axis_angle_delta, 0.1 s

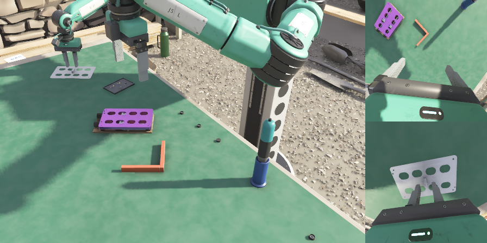R 572 -573 800, 0 0 -100, 81 -59 0, 30. L 654 215 1150, -1 0 -100, 0 100 0, 110. Base. Camera 975 886 1527, -46 -66 -59, -82 57 0

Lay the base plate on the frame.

right position: 0.1 0.2 -0.6; gripper: 2.6
left position: 0.0 0.0 0.0
